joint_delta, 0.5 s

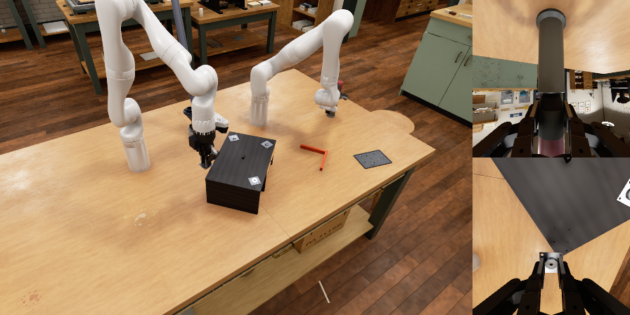R joints 22 15 -6 108 2 57 -110, 389 -161 212, 0 0 -100, 99 15 0, 19. L joints -19 47 7 130 84 63 5, 223 716 142, -44 82 -38, -88 -47 0, 35. Camera 1112 -519 932, -62 42 -66, 54 84 2

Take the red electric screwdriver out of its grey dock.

R538556500477507464447481 L501501500500501501498490
